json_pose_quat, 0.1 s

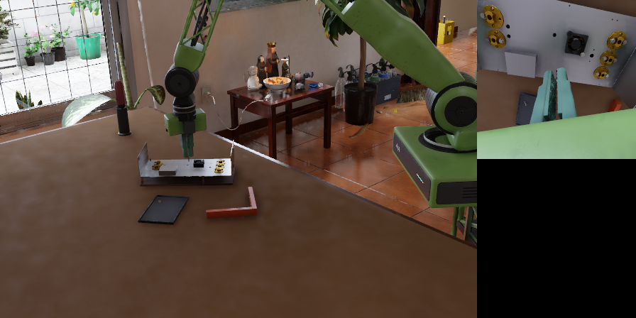R 780 -138 74, 1 -4 -100, -94 -35 0, 6. Base. Camera 624 1420 725, 0 -92 -39, -100 1 -4
{"arm": {"position": [0.780, -0.138, 0.074], "rotation": [0.014, 0.820, -0.572, 0.016], "gripper": 0.006}, "base": [0.000, 0.000, 0.000]}

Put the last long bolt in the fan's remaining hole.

{"arm": {"position": [0.775, -0.158, 0.075], "rotation": [-0.021, 0.829, -0.557, -0.038], "gripper": 0.000}}
